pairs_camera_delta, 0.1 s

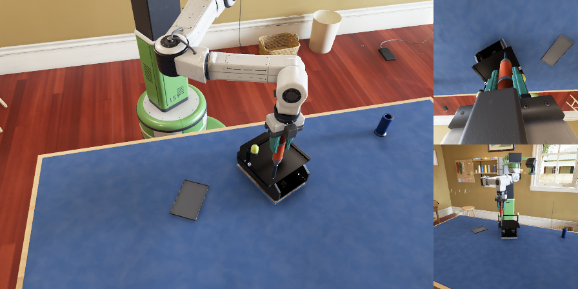R 187 3 1036, 0 66 76, -94 25 -22, 30. Base. Camera 1819, 0 -66 -75

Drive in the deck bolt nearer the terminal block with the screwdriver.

position x=-2 y=-2 z=+2 grip=-30 | base forward=+0 left=+0 turn_left=+0.0
